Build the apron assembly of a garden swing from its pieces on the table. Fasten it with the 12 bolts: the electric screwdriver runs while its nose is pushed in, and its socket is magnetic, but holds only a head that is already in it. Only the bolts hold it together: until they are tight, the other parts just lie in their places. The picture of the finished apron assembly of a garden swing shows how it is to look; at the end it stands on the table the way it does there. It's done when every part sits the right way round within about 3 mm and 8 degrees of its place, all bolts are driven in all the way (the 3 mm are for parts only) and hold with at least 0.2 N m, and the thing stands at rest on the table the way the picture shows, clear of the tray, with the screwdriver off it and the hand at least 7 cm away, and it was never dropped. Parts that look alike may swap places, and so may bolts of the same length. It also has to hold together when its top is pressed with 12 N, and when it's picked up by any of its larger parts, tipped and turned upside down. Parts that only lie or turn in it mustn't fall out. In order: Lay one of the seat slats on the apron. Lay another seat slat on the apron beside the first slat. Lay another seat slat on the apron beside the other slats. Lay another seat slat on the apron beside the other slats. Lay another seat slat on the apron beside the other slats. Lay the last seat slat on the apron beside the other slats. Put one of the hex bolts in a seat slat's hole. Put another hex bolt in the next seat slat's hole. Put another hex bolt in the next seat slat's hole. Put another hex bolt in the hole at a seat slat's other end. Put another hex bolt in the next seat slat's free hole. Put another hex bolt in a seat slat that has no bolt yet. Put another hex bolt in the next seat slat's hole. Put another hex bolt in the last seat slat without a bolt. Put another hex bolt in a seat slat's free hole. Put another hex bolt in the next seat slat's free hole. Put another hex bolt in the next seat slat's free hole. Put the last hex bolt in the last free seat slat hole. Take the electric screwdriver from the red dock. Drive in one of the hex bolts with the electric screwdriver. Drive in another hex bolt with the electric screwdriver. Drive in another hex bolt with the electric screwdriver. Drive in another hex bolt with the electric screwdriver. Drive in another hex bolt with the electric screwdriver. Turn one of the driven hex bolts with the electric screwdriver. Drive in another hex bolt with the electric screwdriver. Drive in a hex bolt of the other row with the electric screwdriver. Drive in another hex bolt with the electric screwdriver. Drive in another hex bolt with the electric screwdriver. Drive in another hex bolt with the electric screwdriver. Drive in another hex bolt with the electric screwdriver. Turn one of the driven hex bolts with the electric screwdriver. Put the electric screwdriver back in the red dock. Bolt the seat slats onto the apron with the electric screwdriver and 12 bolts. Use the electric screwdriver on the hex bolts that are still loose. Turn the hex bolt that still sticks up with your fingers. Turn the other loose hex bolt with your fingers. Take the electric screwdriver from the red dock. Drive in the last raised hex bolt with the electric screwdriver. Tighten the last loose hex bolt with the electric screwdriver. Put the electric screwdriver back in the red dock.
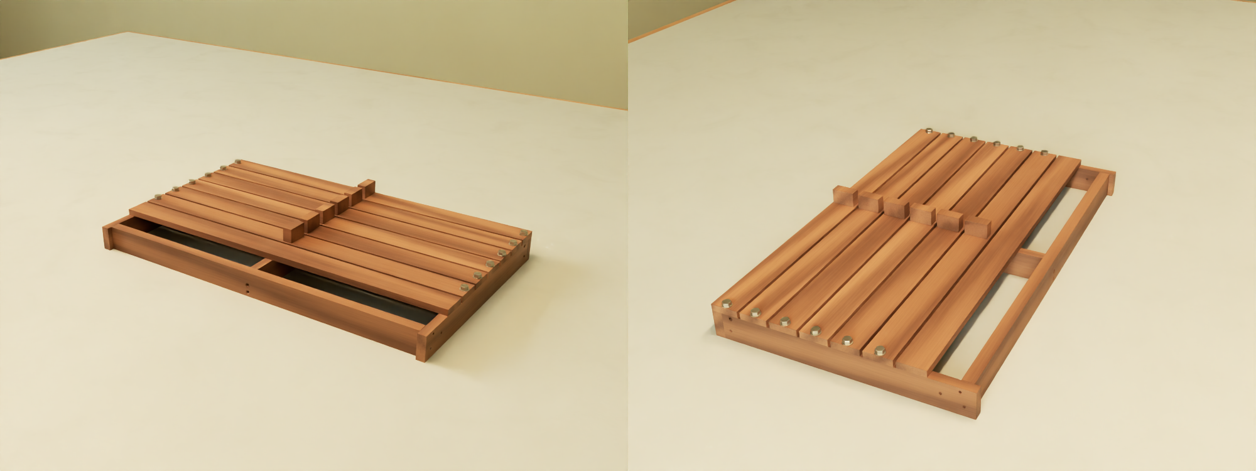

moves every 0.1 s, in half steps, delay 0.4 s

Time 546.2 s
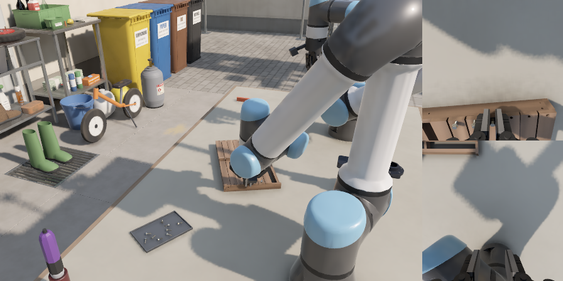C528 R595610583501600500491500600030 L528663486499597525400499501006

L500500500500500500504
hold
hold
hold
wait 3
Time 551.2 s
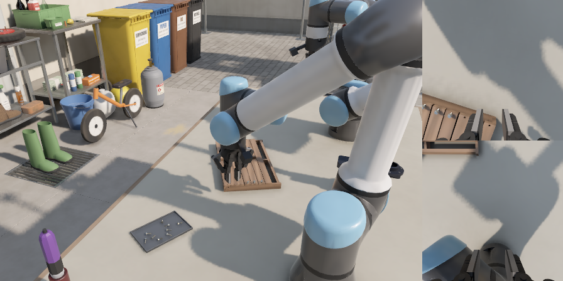C528 R595610583501600500491500600030 L513652475502600495411500453022

L473500480485470485500
L473500480487470484500
L475500479487470484500
L475500479487470484500
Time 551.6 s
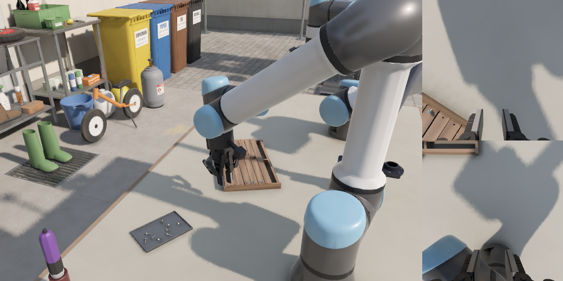C528 R595610583501600500491500600030 L508651470513598485425500434022

L474500478489470483500
L474500478490470482500
L475500479490468482500
L474502482492468481500
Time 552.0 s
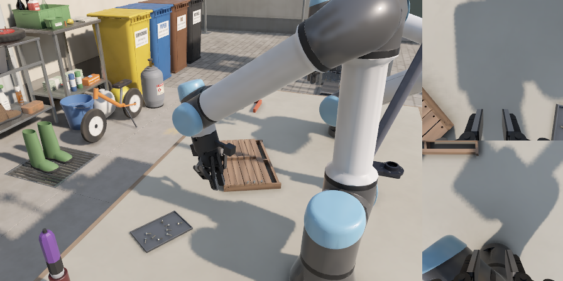C528 R595610583501600500491500600030 L502651466529594479442500419022

L473502483494470481500
L474502482494470481500
L474502482497470481500
L474500482497470481500
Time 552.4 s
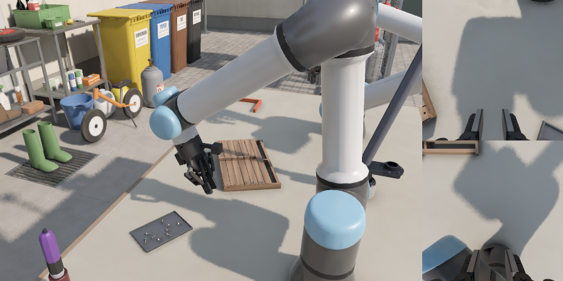C528 R595610583501600500491500600030 L497651461545587482463500407022

L474500482498468480500
L474502482500468479500
L474504482500470479500
L474502482500470479500
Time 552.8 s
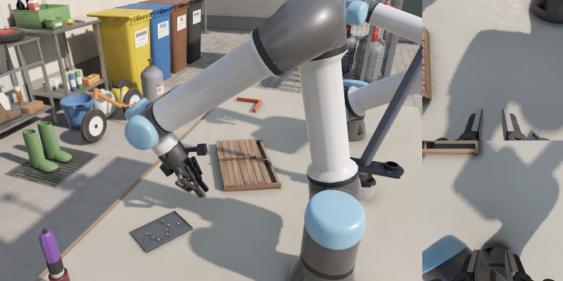C528 R595610583500600500491500600030 L491651457560579491485500401022

L474504482503468480500
L473506480505468479500
L473508480506470481500
L473510483506470481500
